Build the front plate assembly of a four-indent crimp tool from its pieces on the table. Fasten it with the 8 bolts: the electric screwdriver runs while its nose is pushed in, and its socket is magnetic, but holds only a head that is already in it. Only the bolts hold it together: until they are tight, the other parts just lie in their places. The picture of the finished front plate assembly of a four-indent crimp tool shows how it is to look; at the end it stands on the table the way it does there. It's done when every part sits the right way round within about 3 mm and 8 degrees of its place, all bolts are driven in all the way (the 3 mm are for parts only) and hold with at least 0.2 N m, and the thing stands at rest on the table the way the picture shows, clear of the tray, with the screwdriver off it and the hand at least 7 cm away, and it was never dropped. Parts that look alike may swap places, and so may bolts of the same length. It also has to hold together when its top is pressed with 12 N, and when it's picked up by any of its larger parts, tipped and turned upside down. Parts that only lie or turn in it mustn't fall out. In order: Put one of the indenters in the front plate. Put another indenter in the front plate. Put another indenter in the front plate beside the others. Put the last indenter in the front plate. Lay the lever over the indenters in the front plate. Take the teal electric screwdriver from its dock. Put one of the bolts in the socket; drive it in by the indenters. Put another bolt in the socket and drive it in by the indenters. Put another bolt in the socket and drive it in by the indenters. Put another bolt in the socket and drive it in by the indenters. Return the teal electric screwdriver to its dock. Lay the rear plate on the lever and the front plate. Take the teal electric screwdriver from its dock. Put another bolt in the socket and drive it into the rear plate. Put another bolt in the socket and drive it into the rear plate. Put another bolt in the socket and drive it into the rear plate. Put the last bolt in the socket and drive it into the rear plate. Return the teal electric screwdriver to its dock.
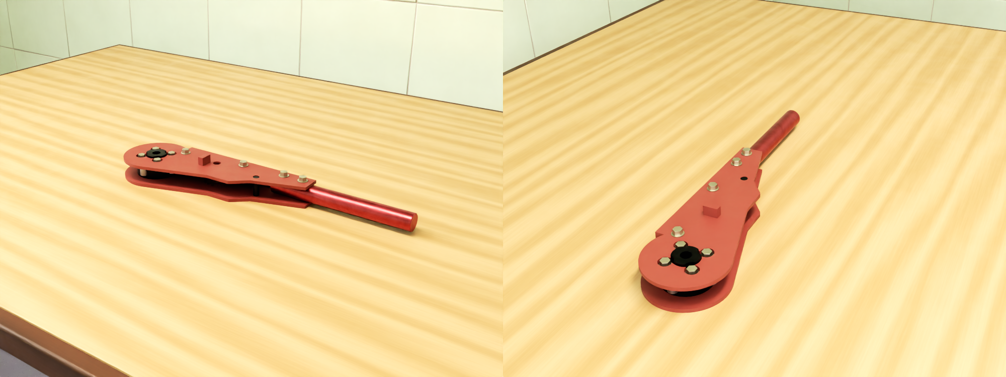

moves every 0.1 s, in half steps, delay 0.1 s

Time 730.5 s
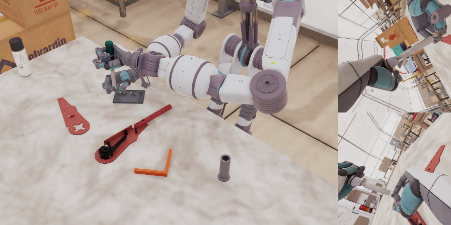C541 R437753578501489401401512498000t519549633i528566636m509555586e528761725 L420709570404499473527509404000t547423628i530449580m508450580e575698500

hold
Rt502505498i501495497
hold
Rt502506498i501494497
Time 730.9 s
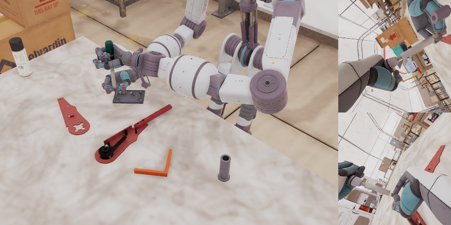C541 R437753578501489401401512498000t521549633i528567636m509554587e528761725 L420709570404499473527509404000t547423628i529449580m508450580e575698500

Rt502506497i501493496m500500499 Li502492494
hold
Rt502507496i502492495
Rm500500499
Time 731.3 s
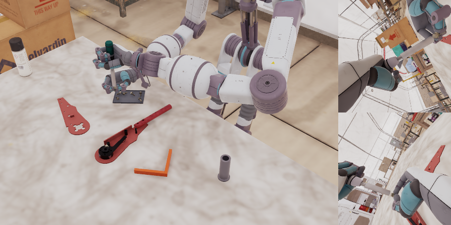C541 R437753578501489401401512498000t520549633i528567636m509555587e528761725 L420709570404499473527509404000t547423628i530449580m508450580e575698500

Rt502508496i502491495 Lm499500498
Rt501509496m500500499
Rt501508496m500500499
Rt503505498i500495497 Lm500500499
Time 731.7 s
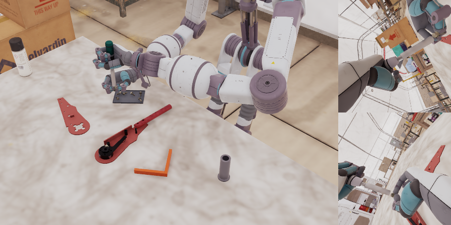C541 R437753578501489401401512498000t520550633i529566635m509555586e528761725 L420709570404499473527509404000t547423628i530449580m507450580e575698500

Rt504503498i500497498m500500501
Rm500500502
hold
Rm500500502
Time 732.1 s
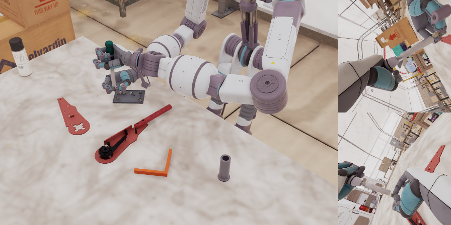C541 R437753578501489401401512498000t520549633i528566635m509554587e528761725 L420709570404499473527509404000t547423628i530449580m507450580e575698500

Rt502505498i500496498
Rt502506498i500495497
Rm500500499 Lm501499499
Ri501494496
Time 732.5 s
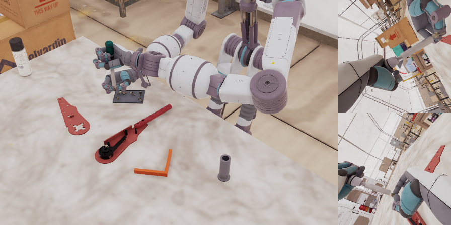C541 R437753578501489401401512498000t520549633i528566636m509554588e528761725 L420709570404499473527509404000t547423628i530449580m507450580e575698500

Rt502507497 Lm501499500
Ri502493496m500500499
Rt502508496i502492495 Li500492494
Rm500500499
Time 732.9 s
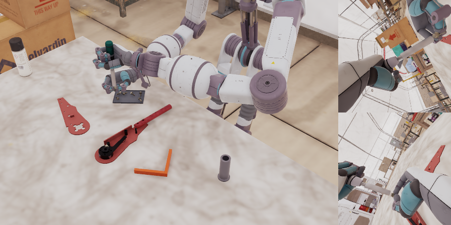C541 R437753578501489401401512498000t520549633i528567636m509555587e528761725 L420709570404499473527509404000t547423628i530449580m508450580e575698500

Rt502508496i501491495m500500499 Lm499500499
hold
Rt502506498i500494497
Rt503504499i500497498
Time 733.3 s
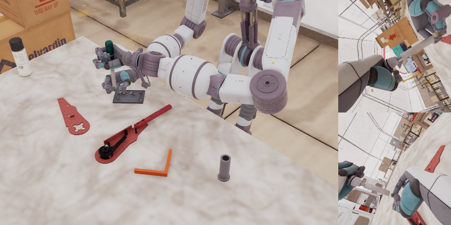C541 R437753578501489401401512498000t520549633i528566635m509555586e528761725 L420709570404499473527509404000t547423628i529449580m507450580e575698500

Rm500500501 Li502492494
Rm500500502
Ri501495497
Rt502505498
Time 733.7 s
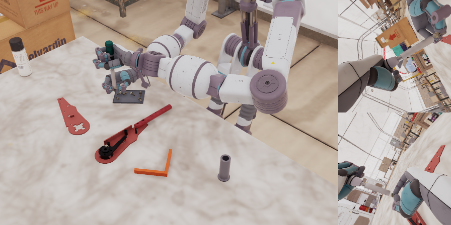C541 R437753578501489401401512498000t520549633i527567636m509554587e528761725 L420709570404499473527509404000t547423628i530449580m507450580e575698500

Ri501494496
Rt502506497
Ri501493496m500500499 Lm500500498
Rt502507497i502492496
Ri502492495
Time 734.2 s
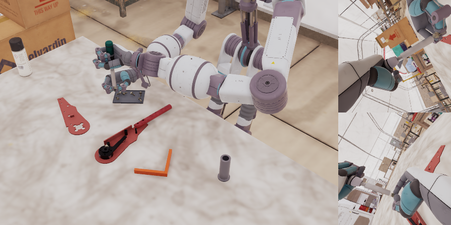C541 R437753578501489401401512498000t520549633i528567636m509554587e528761725 L420709570404499473527509404000t547423628i530449580m507450580e575698500

Rt502508496i502491495m500500499
Lm501499499
Rt502507497i500493496m500500499
Rt503504498i500496498
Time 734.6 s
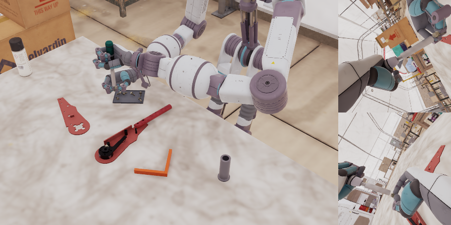C541 R437753578501489401401512498000t520549633i528566636m509554586e528761725 L420709570404499473527509404000t547423628i530449580m508450580e575698500

Rm500500501
Rm500500502
Li500492494
Lm499499499
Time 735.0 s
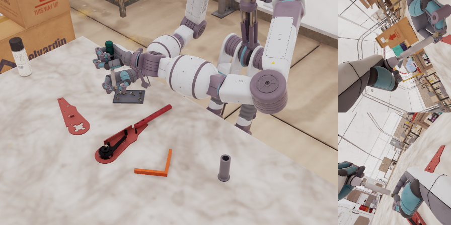C541 R437753578501489401401512498000t520549633i528566636m509554587e528761725 L420709570404499473527509404000t547423628i530449580m508450580e575698500

Rm500500501
hold
hold
Lm500500499
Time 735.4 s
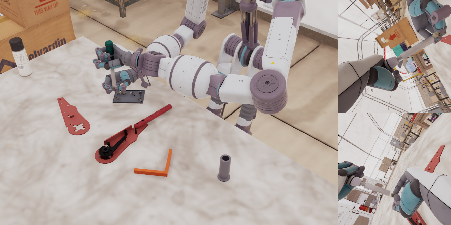C541 R437753578501489401401512498000t520549633i528566636m509554588e528761725 L420709570404499473527509404000t547423628i529449580m507450580e575698500

hold
Li502492494
hold
hold
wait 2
